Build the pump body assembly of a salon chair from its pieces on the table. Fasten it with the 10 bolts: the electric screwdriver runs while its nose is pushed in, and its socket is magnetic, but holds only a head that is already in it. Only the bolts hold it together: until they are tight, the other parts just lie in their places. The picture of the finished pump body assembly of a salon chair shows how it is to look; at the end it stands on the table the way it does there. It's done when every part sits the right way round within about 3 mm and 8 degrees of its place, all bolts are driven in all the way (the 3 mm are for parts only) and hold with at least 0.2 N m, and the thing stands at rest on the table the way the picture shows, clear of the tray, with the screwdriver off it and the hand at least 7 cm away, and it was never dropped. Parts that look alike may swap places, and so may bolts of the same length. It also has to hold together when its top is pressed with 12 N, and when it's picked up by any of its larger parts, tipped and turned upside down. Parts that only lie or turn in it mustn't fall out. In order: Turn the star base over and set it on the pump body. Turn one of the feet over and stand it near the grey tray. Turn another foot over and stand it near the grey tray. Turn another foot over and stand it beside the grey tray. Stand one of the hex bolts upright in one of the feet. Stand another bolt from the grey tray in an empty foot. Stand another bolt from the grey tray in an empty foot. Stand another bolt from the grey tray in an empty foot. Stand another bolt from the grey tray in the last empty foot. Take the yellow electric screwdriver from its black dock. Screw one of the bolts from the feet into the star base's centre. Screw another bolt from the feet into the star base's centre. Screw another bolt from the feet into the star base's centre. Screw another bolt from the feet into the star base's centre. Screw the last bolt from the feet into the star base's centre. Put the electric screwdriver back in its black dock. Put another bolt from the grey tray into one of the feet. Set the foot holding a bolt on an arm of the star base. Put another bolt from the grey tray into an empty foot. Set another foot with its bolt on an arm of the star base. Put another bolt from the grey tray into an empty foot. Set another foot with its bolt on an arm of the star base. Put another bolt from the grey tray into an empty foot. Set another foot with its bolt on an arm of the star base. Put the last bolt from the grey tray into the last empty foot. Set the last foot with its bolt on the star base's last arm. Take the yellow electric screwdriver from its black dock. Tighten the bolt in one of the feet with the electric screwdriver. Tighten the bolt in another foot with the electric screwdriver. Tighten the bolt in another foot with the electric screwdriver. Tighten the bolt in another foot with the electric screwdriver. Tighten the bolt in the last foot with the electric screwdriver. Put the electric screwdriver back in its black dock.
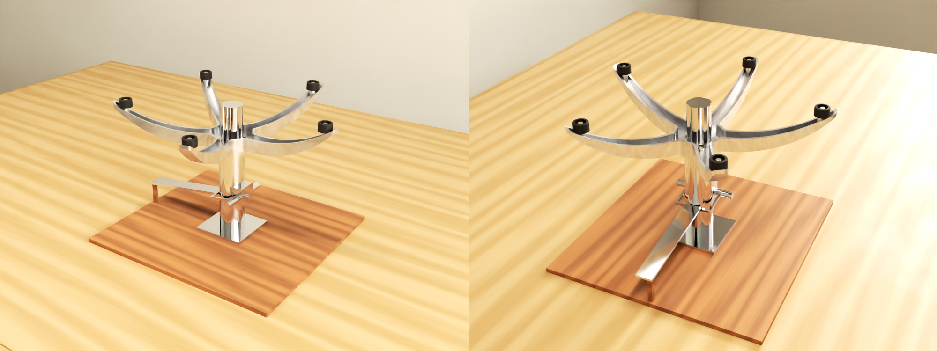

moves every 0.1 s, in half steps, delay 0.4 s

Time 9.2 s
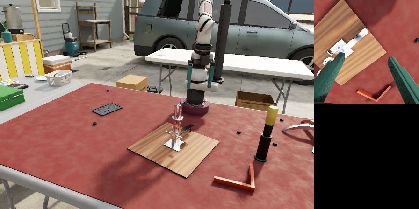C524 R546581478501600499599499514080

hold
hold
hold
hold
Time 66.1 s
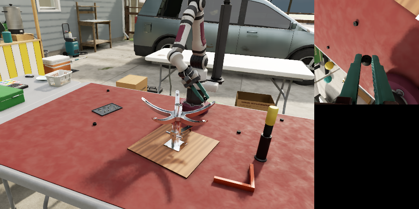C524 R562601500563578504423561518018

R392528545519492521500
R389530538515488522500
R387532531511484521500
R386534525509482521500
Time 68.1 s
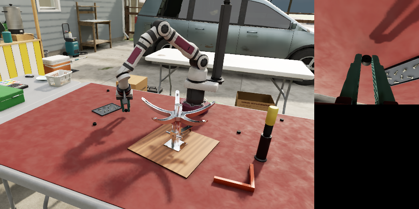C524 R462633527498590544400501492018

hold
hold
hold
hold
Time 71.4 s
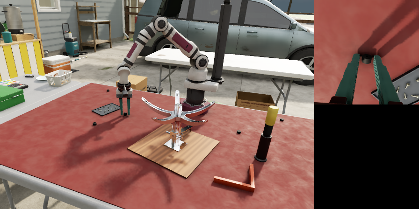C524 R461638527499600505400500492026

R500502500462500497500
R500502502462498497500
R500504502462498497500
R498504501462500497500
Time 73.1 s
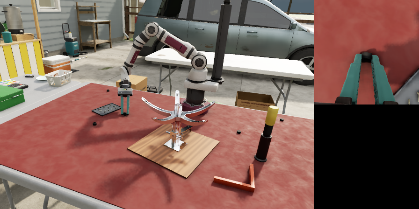C524 R460639528504581441400499492018

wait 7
R500500500504500499500
R500498500510500501500
R500496500520500501500
R502496500528500503500
R502496500532500502500
R500496500534500503500
R500496502536498503500
R500496500536498503500
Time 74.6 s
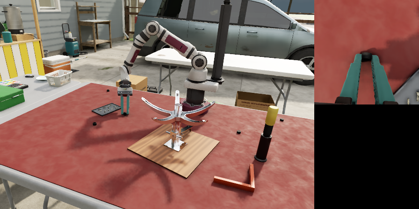C524 R460639528504583445400500492018

R500496500536500503500
R500496500536500503500
R500496502534500503500
R500496500534500503500
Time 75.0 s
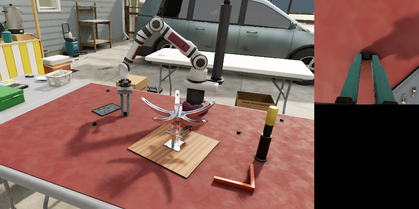C524 R461638528502595469400500492018

R500496500536502505500
R500496500536500505500
R500496502536500503500
R500498502536500503500
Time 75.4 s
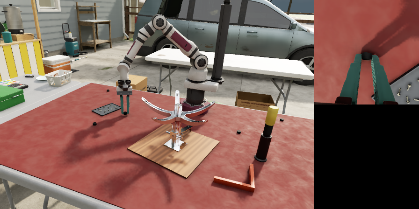C524 R461638528501600491400500491018

R498498500536500503500
R500500500536500503500
R500500500536500503500
R500502500534500504500
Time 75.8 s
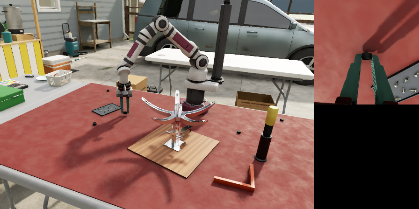C524 R461636529498599515400500491018

R500502500534500504500
R500502500536500503500
R500500500536500503500
R500502498534500504500
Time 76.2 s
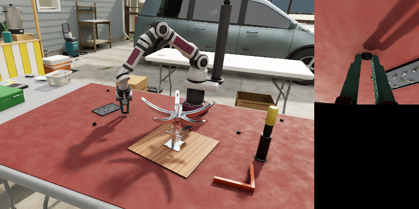C524 R461636529496590543400500491018

R500502498534498504500
R500502500532498502500
R500504500524500502500
R500508500512500501500
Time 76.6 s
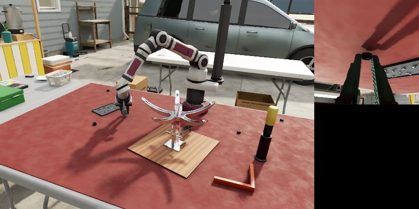C524 R460636529495576564400500492018

R500510500
R500508500502500500500
hold
R500502500500500500500
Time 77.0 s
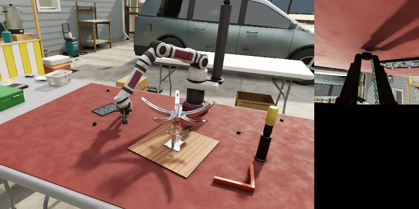C524 R461636528493562578400500491018

hold
hold
hold
hold
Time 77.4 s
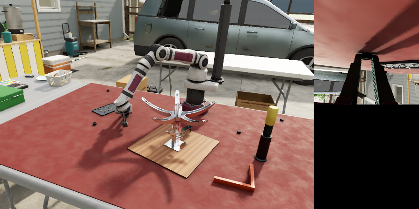C524 R461638528493558581400500491018

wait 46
R500502500498500500514
R500500500498500500508
hold
R500496500500500500500
R500490500
R500480500
R500470498498500500503
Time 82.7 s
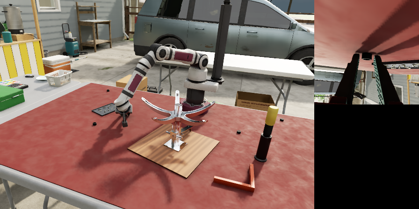C524 R461638528493559581400500491026

R504450493497502497500
R509432488494504492500
R518414478487506486500
R530406470482508481500
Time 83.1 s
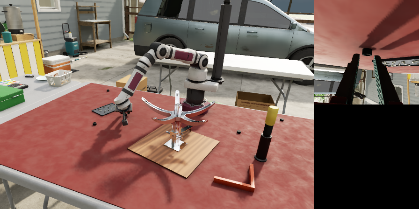C524 R461635528493559580400500491026

R543410468480508474500
R553422468479504468500
R561436472480500464500
R564450475483498463500
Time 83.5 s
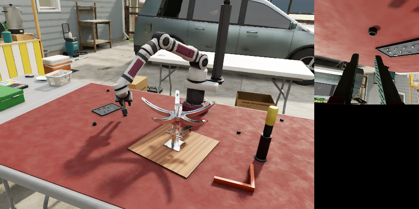C524 R463620525498565576400505493029

R566462477483496461500
R566468477483494461500
R566472477485492461500
R564474475485490461500
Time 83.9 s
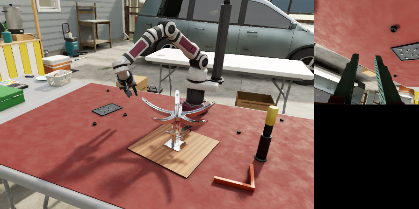C524 R474605518514574565404526492029

R562474474483488463500
R561474472480488464500
R559476472482486465500
R557476469482484466500
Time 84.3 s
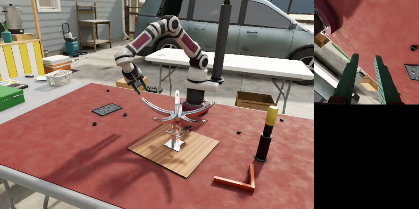C524 R487598514530576558414548483029

R555474469479482468500
R556474467477480469500
R553474468478478472500
R552474468478478474500
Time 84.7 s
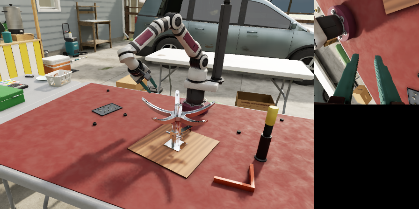C524 R499593508543574552430564467029

R552476468478478474500
R552478466478476474500
R552478466477474476500
R552478468477474478500
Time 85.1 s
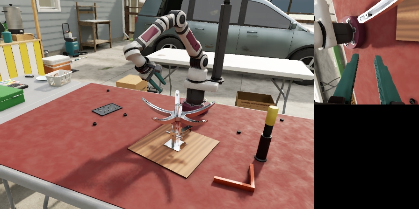C524 R509587502550572548450569448029

R553480470479474478500
R555484471479472478500
R557486469481472479500
R557488469481472477500
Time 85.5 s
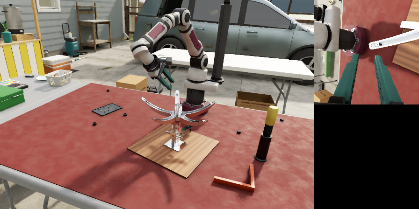C524 R520583495554571546473566430029

R559492470483472477500
R563496471483470477500
R567500473485470478500
R570502474486470476500
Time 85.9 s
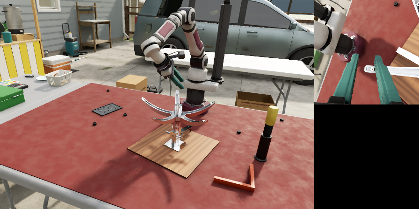C524 R531580489555570546498557418029

R572506475487470476500
R576512476489470477500
R580518479492470475500
R583524482492470475500
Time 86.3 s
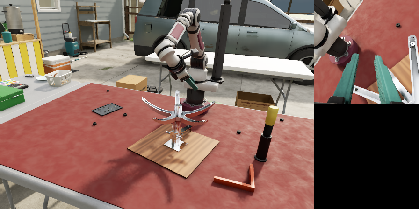C524 R544579483555566551525546414029

R584530484494468476500
R585538489496468476500
R586548493498468477500
R586560495498470477500
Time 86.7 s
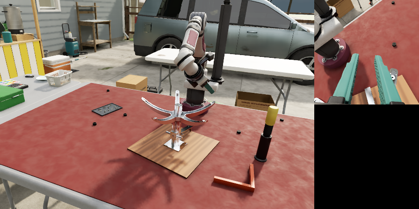C524 R560582478553561559550533420029

R579572497498470477500
R572584502500472477500
R563594506499476479500
R554600507498478483500
